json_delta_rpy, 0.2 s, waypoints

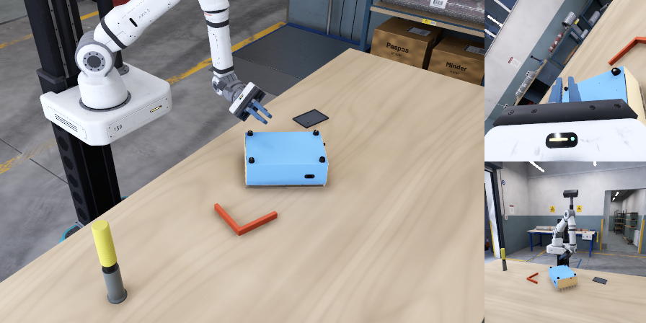R 540 235 196, 96 -25 -9, -24 -66 -71, 11. Base. Camera 1318 -759 978, -53 60 -60, 75 66 0

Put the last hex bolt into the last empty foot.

{"arm": {"position": {"x": -4.3, "y": 19.2, "z": -1.8}, "rotation": {"roll": 8.8, "pitch": -1.3, "yaw": -3.9}}, "base": {"forward": 0.2, "left": 0.0, "turn_left": 0.0}}
